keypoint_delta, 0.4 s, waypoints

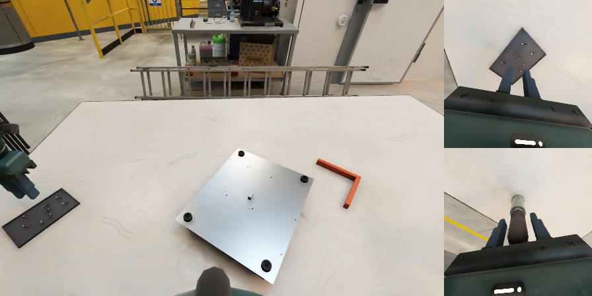R 682 347 156, 0 100 0, 61 0 79, 50. L -476 408 309, 0 100 0, 100 0 -6, 22. Base. Camera 497, 0 65 76, 100 0 0

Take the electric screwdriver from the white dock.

R500512500529500539470500461 L491506494484499515514499486
